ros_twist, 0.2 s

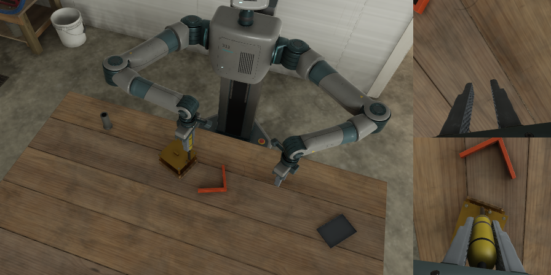R 540 -87 210, 0 0 -100, 98 -18 0, 31. L 544 328 149, 0 0 -100, -91 41 0, 30. Base. Camera 1308 218 1468, -54 -16 -82, -32 95 2

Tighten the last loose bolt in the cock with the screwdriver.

right_twist: {linear: {x: -0.001, y: 0.003, z: 0.035}, angular: {x: 0.00, y: 0.00, z: 0.00}}
right_gripper: {position: 0.000}
left_twist: {linear: {x: 0.000, y: 0.000, z: 0.000}, angular: {x: 0.00, y: 0.00, z: 0.00}}
left_gripper: {position: 0.030}
cmd_vel: {linear: {x: 0.000, y: 0.000}, angular: {z: 0.00}}
